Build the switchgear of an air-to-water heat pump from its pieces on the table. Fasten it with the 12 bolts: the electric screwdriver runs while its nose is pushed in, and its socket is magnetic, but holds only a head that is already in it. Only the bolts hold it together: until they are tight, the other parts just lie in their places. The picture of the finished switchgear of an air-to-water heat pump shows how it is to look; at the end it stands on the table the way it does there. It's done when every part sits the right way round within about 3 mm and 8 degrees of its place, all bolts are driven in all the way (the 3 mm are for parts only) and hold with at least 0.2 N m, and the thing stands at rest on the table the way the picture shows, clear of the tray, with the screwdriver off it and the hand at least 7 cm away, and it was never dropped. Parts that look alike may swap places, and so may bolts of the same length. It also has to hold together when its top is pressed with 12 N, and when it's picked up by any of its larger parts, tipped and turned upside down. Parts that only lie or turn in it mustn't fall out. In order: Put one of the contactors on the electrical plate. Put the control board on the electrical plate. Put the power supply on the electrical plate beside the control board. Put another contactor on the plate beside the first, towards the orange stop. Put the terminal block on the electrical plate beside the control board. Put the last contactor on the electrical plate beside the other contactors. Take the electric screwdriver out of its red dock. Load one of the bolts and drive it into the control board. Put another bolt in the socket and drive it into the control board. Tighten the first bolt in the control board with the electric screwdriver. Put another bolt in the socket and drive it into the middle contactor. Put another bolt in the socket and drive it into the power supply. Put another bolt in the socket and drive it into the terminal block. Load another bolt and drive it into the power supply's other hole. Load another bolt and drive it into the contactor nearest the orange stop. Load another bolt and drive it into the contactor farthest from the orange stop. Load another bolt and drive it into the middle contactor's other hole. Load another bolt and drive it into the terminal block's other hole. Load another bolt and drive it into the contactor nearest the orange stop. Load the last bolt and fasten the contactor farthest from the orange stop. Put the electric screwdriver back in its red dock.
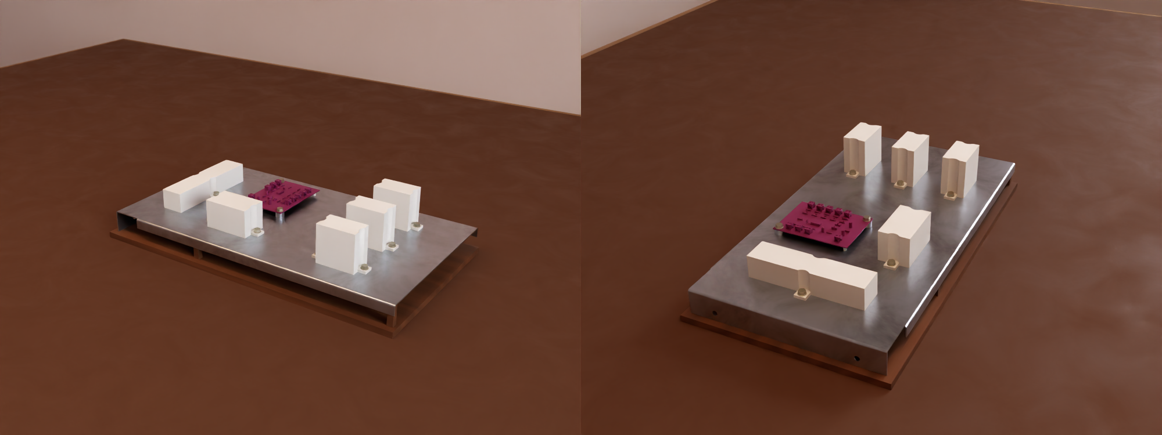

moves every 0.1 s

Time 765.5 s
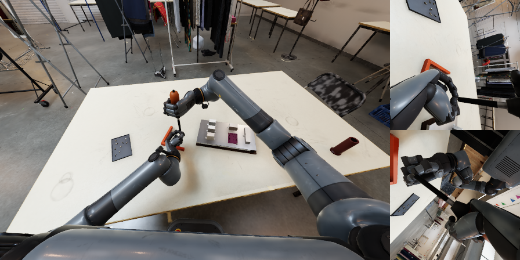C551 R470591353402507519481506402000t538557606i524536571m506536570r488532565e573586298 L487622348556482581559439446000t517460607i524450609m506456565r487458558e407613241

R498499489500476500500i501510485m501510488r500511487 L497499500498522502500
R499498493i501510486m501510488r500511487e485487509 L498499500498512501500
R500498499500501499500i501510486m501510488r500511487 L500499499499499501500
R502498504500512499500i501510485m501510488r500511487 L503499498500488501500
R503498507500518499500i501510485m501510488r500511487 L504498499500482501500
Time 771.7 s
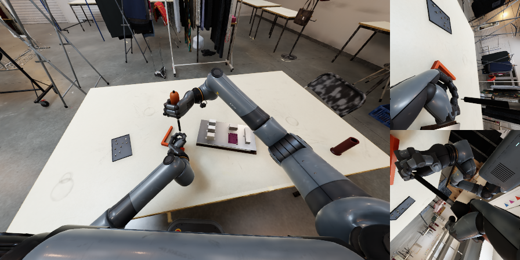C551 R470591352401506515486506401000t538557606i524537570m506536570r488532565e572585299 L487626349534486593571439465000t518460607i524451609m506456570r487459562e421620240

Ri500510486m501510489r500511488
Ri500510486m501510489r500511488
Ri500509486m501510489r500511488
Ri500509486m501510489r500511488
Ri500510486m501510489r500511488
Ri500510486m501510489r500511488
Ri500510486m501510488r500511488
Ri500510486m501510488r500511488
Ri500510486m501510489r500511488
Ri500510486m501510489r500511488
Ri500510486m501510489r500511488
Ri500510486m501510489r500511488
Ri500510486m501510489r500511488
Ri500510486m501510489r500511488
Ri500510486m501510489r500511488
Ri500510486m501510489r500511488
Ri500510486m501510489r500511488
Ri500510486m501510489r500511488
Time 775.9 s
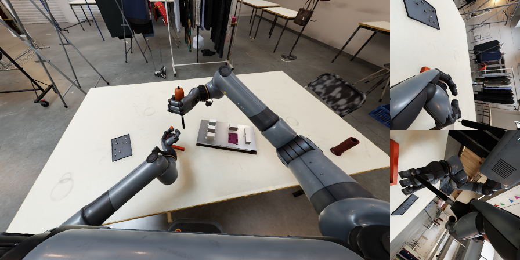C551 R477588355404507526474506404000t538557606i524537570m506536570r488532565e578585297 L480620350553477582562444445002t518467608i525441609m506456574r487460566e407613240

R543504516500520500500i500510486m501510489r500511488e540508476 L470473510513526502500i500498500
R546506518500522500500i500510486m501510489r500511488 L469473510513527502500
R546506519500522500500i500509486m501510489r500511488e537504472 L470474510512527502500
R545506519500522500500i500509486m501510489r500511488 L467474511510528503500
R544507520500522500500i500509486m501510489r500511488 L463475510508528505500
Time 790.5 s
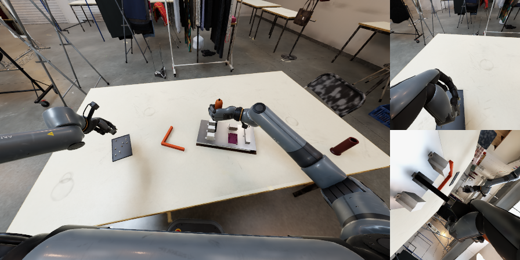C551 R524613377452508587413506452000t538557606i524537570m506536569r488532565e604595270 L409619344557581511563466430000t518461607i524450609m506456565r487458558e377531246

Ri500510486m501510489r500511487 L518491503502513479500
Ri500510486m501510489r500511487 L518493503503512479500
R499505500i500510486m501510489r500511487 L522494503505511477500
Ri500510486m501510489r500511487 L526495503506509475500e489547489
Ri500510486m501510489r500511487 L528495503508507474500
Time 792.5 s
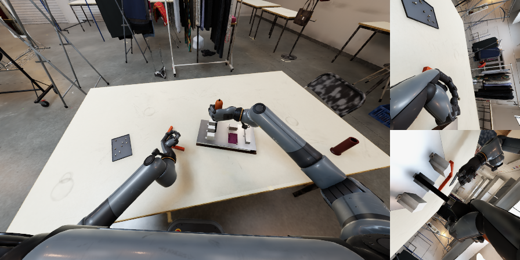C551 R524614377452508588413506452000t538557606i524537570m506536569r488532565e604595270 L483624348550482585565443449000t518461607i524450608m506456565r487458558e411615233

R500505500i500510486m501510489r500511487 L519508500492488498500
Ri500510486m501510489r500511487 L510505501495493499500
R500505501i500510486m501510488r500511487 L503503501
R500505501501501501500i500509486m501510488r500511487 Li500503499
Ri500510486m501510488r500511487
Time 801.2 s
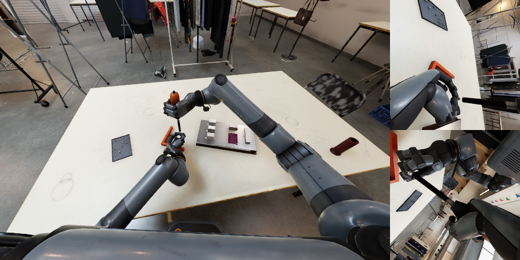C551 R471591354406506533468506406000t538557606i524537570m506536569r488532565e578589295 L487626348542487590569440459000t518460607i524450608m506456565r487458558e422620233

Ri500509486m501510489r500511488
Ri500509486m501510489r500511488
Ri500509486m501510489r500511488
Ri500509486m501510489r500511488
Ri500509486m501510489r500511488
Ri500509486m501510488r500511488
Ri500509486m501510488r500511488
Ri500509486m501510489r500511488
Ri500509486m501510489r500511488
Ri500509486m501510489r500511488
Ri500509486m501510489r500511488
Ri500509486m501510489r500511488
Ri500509486m501510489r500511488
Ri500509486m501510488r500511488
Ri500509486m501510488r500511488
Ri500509486m501510489r500511488
Ri500509486m501510489r500511488
Ri500509486m501510489r500511488
Ri500509486m501510489r500511488
Ri500509486m501510489r500511488 L501498500501500500500
Ri500509486m501510489r500511488 L501496499503500500500
Ri500509486m501510489r500511488 L502495499504500499500
Ri500509486m501510488r500511488 L502496499504500499500
Ri500509486m501510488r500511488 L501497499
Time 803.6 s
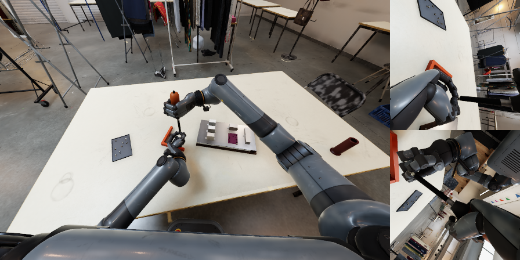C551 R471591354406506533468506406000t538557606i524537570m506536569r488532565e578589295 L488624348542482589568441456000t518460607i524450608m506456565r487458558e423620233

Ri500509485m501510489r500511488 L500497499
Ri500509485m501510489r500511488 L499498499
Ri500509486m501510489r500511488 L498498498
Ri500509486m501510489r500511488 L498498498
Ri500509486m501510489r500511488 L498498500
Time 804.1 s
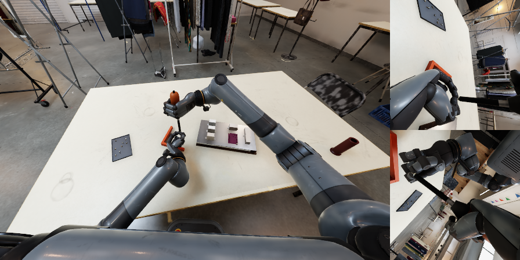C551 R471591354406506533468506406000t538557606i524537570m506536569r488532565e578589295 L487623348542482589568442456000t517460607i524450608m506456565r487458558e422620232

Ri500509486m501510489r500511488
Ri500509486m501510489r500511488 L500499502
Ri500509486m501510489r500511488 L501499502
Ri500509486m501510489r500511488 L502499500
Ri500509486m501510489r500511488 L502499499
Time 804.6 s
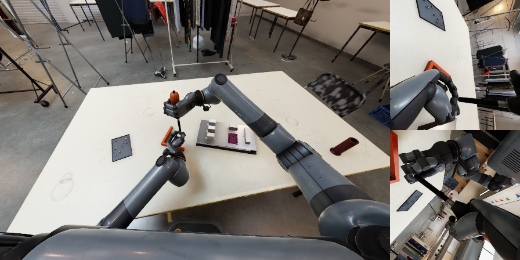C551 R471591354406506533468506406000t538557606i524537570m506536569r488532565e578589295 L487623348542482589568442456000t517460607i524450608m506456565r487458558e422620233

Ri500509486m501510489r500511488 L502499498
Ri500509486m501510489r500511488 L500499498501503500500
Ri500509486m501510489r500511488 L498499499500507500500
R499500497500493500500i500509486m501510489r500511488 L497499500499511501500
R498500492500482500500i500509486m501510489r500511488e481489514 L497499500499514501500
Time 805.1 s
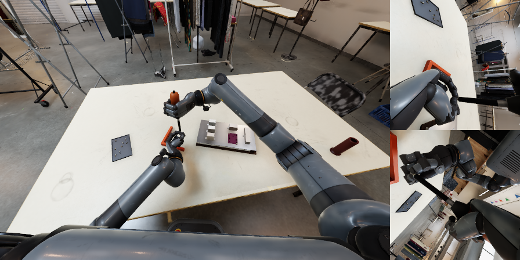C551 R471591353404506529471506404000t538557606i524537570m506536569r488532565e577588296 L487623347550482585564442450000t517460607i524450608m506456565r487458558e416618234

R498499490500476500500i500509486m501510489r500511488 L497499501498519502500
R498499490500475500500i500509486m501510489r500511488 L497499501498523502500t501498499i500504498
R498498494500484499500i500509486m501510489r500511488 L497498500498515502500
R498498499500498499500i500509486m501510489r500511488 L499498499498501501500
R501498503500510500500i500509486m501510489r500511488e509514491 L502499498499490501500i500503498
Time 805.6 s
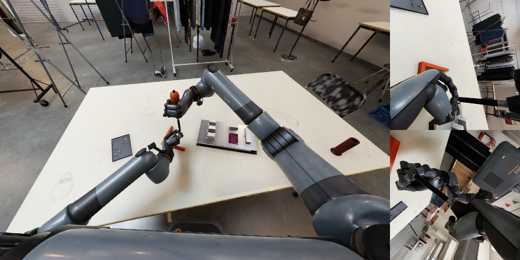C551 R470591350400506500500505400000t538557606i524537570m506536569r488532565e567582302 L487622346569486571552441438000t517460607i524450609m506456565r487458558e402608240

R503498506500517500500i500509486m501510489r500511488 L504499498500483501500
R503500508500521500500i500509486m501510489r500511488 L503499499500479500500
R503500509500523500500i500509486m501510489r500511488 L501500499500477500500
R503501509500523500500i500509486m501510489r500511488 L502500498500476500500
R505500508501523500500i500509486m501510489r500511488 L503500498500476500500
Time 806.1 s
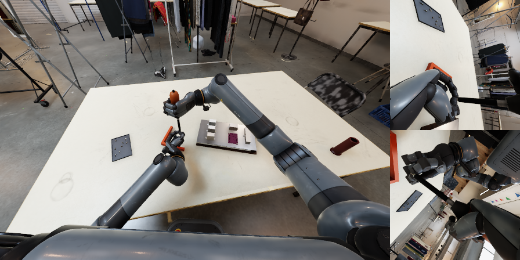C551 R471591355407506537464505407000t538557606i524537570m506536569r488532565e578591293 L487622348539487591571441461000t517460607i524450609m506456565r487458558e423621234

R507500508501525500500i500509486m501510489r500511488 L504500499500475500500i500504498e548511508
R507500509500525500500i500509486m501510489r500511488 L504499500500474500500e538506523
R504500505500515500500i500509486m501510489r500511488 L502499499500484500500e519502521
R500500500501501500500i500509486m501510489r500511488 L501499499501498500500
R496501495501489499500i500509486m501510489r500511488 L499499499500510500500
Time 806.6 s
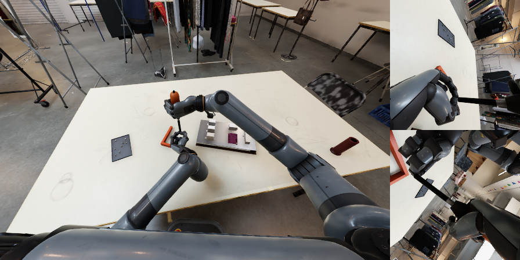C551 R474591358422506562438506422000t538557606i524537570m506536569r488532565e586593287 L487623349511487599580442483000t517460607i524450609m506456565r487458558e436624240

R494500492500481500500i500509486m501510489r500511488 L498498499500518500500
R494499491500477500500i500509486m501510489r500511488e478494516 L497499500500523500500
R494499491500476500500i500509486m501510489r500511488 L497499501500524500500
R495499491500476500500i500509486m501510489r500511488 L498499501500523500500e452480505
R496499490500477500500i500509486m501510489r500511488 L498499500500522500500
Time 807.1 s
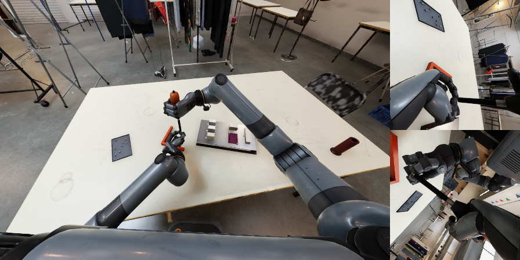C551 R471591353404506528472506404000t538557606i524537570m506536569r488532565e575590295 L487622347547487587567441455000t517460607i524450609m506456565r487458558e414617238

R498499493500484501500i500509486m501510489r500511488 L498499500500515500500
R499499496i500509486m501510489r500511488
R500499498500498500500i500509486m501510489r500511488 L501499500500502500500
Ri500509487m501510489r500511488
Ri500510487m501510489r500511488
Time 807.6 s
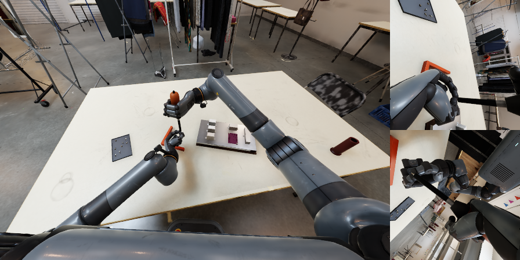C551 R470591351401506514486506401000t538557606i524537570m506536569r488532564e570587298 L487622347559486580560441446000t517460607i524450609m506456565r487458558e406612240

Ri500510487m501510489r500511488
Ri500509487m501510489r500511488
Ri500509486m501510489r500511488 Li500503499
Ri500509487m501510489r500511488 Li500502499m500500501r500500501
Ri500510487m501510489r500511488 L500502500500497500500t502498499m500500502r500500502
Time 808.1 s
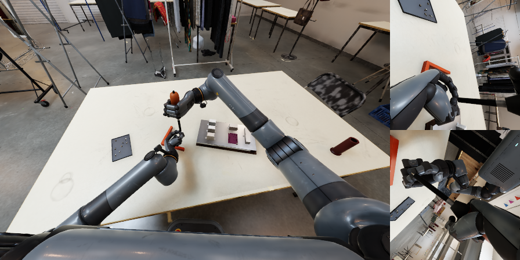C551 R470591351401506514486506401000t538557606i524537570m506536569r488532564e570587298 L487622347559487580560441446000t517460607i524450609m506456566r487458558e406612240

Ri500510487m501510489r500511488 L500504499500494500500r500501502
Ri500509487m501510489r500510488 L501506499500490500500t501499499m500500502r500501502
Ri500509486m501510489r500511488 L502507500500487500500m500500502
Ri500509486m501510489r500511488 L502507500500486500500i500501499m500500502r500500502
Ri500509486m501510489r500511488 L502506499500486500500t500499500m500500502
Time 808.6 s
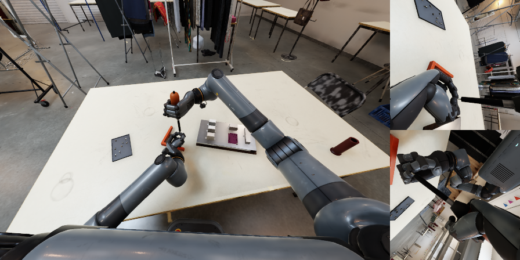C551 R470591351401505514486506401000t538557606i524537570m506536569r488532564e570588298 L487625348543486589569441458000t517460607i524451608m506456569r487459561e418619237

R500499500i500509486m501510489r500511488 L501504499500490500500
Ri500509486m501510489r500511488 L500502499500495500500
Ri500509486m501510489r500511488
Ri500509486m501510489r500511488 L500500500r500500501
Ri500509486m501510489r500511488
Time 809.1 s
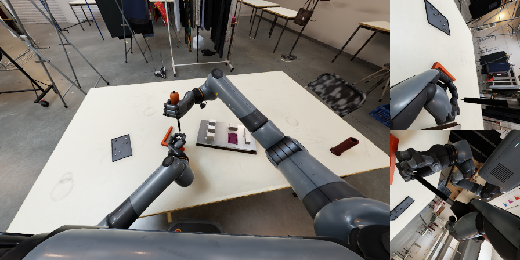C551 R470591351401505514486506401000t538557606i524537570m506536569r488532564e570588298 L487626348534486593573441465000t517460607i524451608m506456570r487459562e424621237

Ri500509486m501510489r500511488
Ri500509487m501510489r500510488
Ri500509487m501510489r500510488
Ri500509486m501510489r500511488
Ri500509486m501510489r500511488
Ri500509486m501510489r500511488
Ri500509486m501510489r500511488
Ri500509487m501510489r500510488
Ri500509487m501510489r500510488
Ri500509486m501510489r500511488
Ri500509486m501510489r500511488
Ri500509486m501510489r500511488
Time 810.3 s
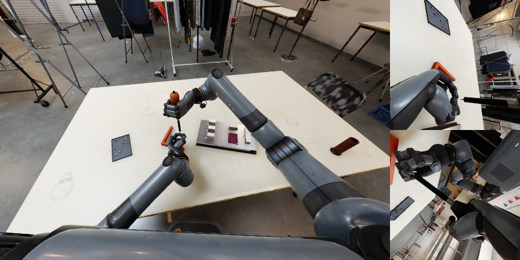C551 R470591351401505514486506401000t538557606i524537570m506536569r488532564e570588298 L487626348534486593573441465000t517460607i524451608m506456570r487459563e424621237

Ri500509486m501510489r500510488
Ri500509487m501510489r500510488
Ri500509487m501510489r500511488
Ri500509486m501510489r500511488
Ri500509486m501510489r500511488
Ri500509486m501510489r500510488
Ri500509487m501510489r500510488
Ri500509487m501510489r500511488
Ri500509486m501510489r500511488
Ri500509486m501510489r500511488
Ri500509486m501510489r500510488
Ri500509486m501510489r500510488
Ri500509487m501510489r500511488
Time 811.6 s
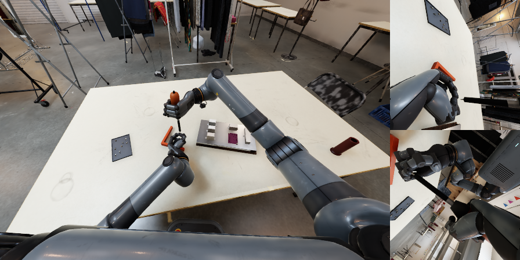C551 R470591351401505514486506401000t538557606i524537570m506536569r488532564e570588298 L487626348534486593573441465000t517460607i524451608m506456570r487459563e424621237

Ri500509487m501510489r500511488
Ri500509486m501510489r500511488
Ri500509486m501510489r500510488
Ri500509486m501510489r500510488
Ri500509487m501510489r500511488
Ri500509487m501510489r500511488
Ri500509486m501510489r500511488
Ri500509486m501510489r500510488
Ri500509486m501510489r500510488
Ri500509487m501510489r500511488
Ri500509487m501510489r500511488
Ri500509486m501510489r500511488
Ri500509486m501510489r500510488
Ri500509486m501510489r500510488
Ri500509487m501510489r500511488
Ri500509487m501510489r500511488
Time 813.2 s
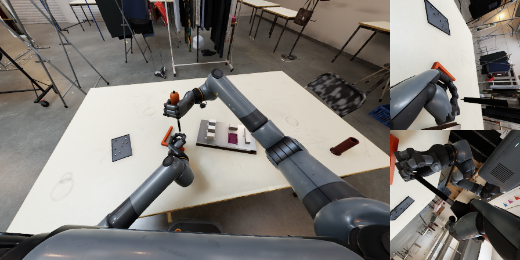C551 R470591351401505514486506401000t538557606i524537570m506536569r488532564e570588298 L487626348534486593573441465000t517460607i524451608m506456570r487459563e424621237

Ri500509486m501510489r500511488
Ri500509486m501510489r500510488
Ri500509487m501510489r500510488
Ri500509487m501510489r500511488
Ri500509486m501510489r500511488
Ri500509486m501510489r500511488
Ri500509486m501510489r500510488
Ri500509487m501510489r500510488
Ri500509487m501510489r500511488
Ri500509487m501510489r500511488
Ri500509486m501510489r500510488
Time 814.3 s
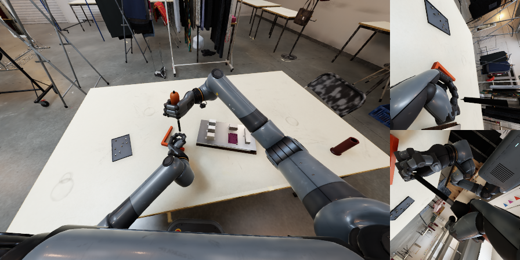C551 R470591351401505514486506401000t538557606i524537570m506536569r488532564e570588298 L487626348534486593573441465000t517460607i524451608m506456570r487459563e424621237

Ri500509486m501510489r500510488
Ri500509487m501510489r500511488
Ri500509487m501510489r500511488
Ri500509486m501510489r500510488
R501496500i500509486m501510489r500510488 L498498500501502500500i500499500m500500501
R502491500500501498500i500509487m501510489r500511488 L494495502502505499500t500503500i500496500m500500502r500501501
R505488500499503494500i500509487m501510489r500511488 L488490504504509498500t500506500i501491500m500500504r500501503
R511489501497507486500i500509487m501510489r500510488e521485503 L481483506507515497500t500508501i501490501m500500504r500501503
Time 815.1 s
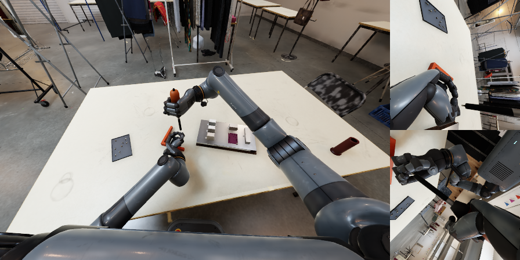C551 R471588352402509516484506401000t538557606i524537570m506536569r488532564e572586298 L484624349541483590569442458000t517463607i525446608m506456572r487460564e418619236

R518493503496511478500i500509486m501510489r500510488 L475478509510521496500
R525495505495514471500i500509486m501510489r500511488 L471473512512525495500t500503500r500500501
R528497506493517467500i500509487m501510489r500511488e528460506 L469471514512526495500i500499500
R530498507493518465500i500509487m501510489r500510488 L467470514511527495500
R530499507494519466500i500509487m501510489r500510488 L465470513509528497500
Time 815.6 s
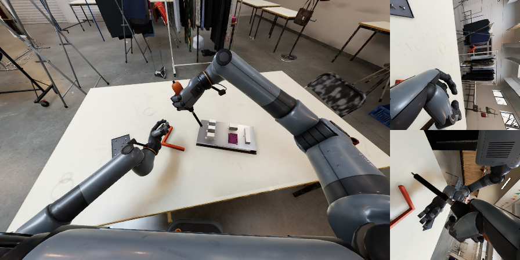C551 R487586354427558537462510408000t538557606i524537570m506536569r488532564e586569301 L469610353571463559537449422005t517468607i525439609m506456575r487460566e392600238

R530498507495521466500i500509486m501510489r500510488 L464472514505529500500
R530499507496524468500i500509486m501510489r500511488e504460506 L463476514499529503500e478467512
R530500508499526470500i500509487m501510489r500511488 L461480511493527508500e479464515
R531501508501528471500i500509487m501510489r500510488 L462485507488523513500
R531501508504529474500i500509487m501510489r500510488 L467489504485518516500
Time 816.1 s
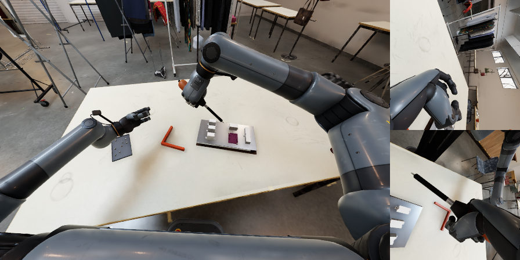C551 R505585357492585553437536431000t538557606i524537570m506536569r488532564e588549304 L449598356594472519500445417005t517468607i525439609m506456575r487460566e379580244

R531502508508530476500i500509486m501510489r500510488 L469494503483514518500
R531505508511531479500i500509486m501510489r500510488 L471500501481511520500
R530506508515532481500i500509487m501510489r500510488 L472503500481506522500
R531506509518532483500i500509487m501510489r500510488 L474507498482501523500
R531505509520531486500i500509487m501510489r500510488 L475510497483497523500
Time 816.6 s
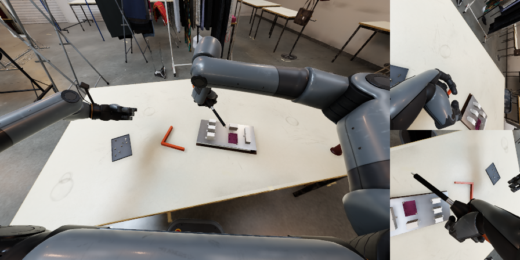C551 R522587361554563556432572485000t538557606i524537570m506536569r488532564e586542304 L433599357599512506514421440005t517468607i525439609m506456575r487460566e375554253

R532505509523529489500i500509486m501510489r500510488 L477512496484493523500
R533505509526527492500i500509486m501510489r500510488 L479513495486489523500
R535505509529525495500i500509487m501510489r500510488e509504496 L481516494488487523500
R537505509532522497500i500509487m501510489r500510488 L484518493489485523500
R538505509534519499500i500509487m501510489r500510488 L486521492491483523500
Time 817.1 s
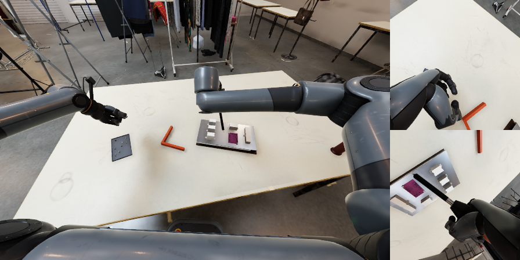C551 R539590366586528542451569553000t538557606i524537570m506536569r488532564e589544303 L422608355582555516557424469005t517468607i525439609m506456575r487460566e376544255

R538505509535517501500i500509486m501510489r500510488 L486522491492482522500
R536505510537515502500i500509486m501510489r500510488 L487523490493481522500
R534506510535514501500i500509487m501510489r500511488 L489523491494481522500
R531510509532512501500i500509487m501510489r500511488e502517498 L489523493494481522500
R523516508524509501500i500509487m501510489r500510488 L490523494494481521500
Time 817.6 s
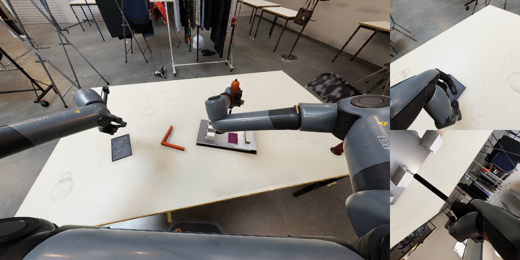C551 R558595372596507527472518594000t538557606i524537570m506536569r488532564e594553300 L414622353544585530588453504005t517468607i525439609m506456575r487460566e376551260

R512522504513505500500i500509487m501510489r500510488 L491526494494481521500
R504522501505502500500i500509487m501510489r500510488 L493528493495483519500
R500518500i500509486m501510489r500510488 L496531493496488515500
R501513499i500509486m501510489r500510488 L499529495497493509500
R500510499i500509487m501510489r500510488 L500522498
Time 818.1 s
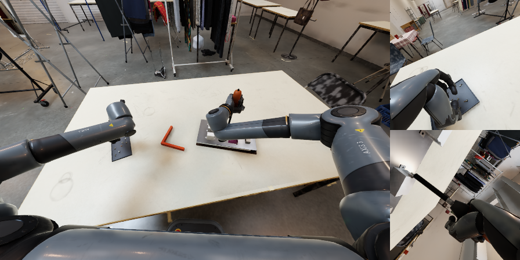C551 R561606374597504523477506597000t538557606i524537570m506536569r488532564e592560300 L409638351509595529593482531005t517468607i525439609m506456575r487460566e382567270

R500507500i500509487m501510489r500511488 L500513500e503504503
R499503500499500502500i500509487m501510489r500511488 L500506499
Ri500509487m501510489r500510488
Ri500509487m501510489r500510488 L500500499
Ri500509487m501510489r500510488
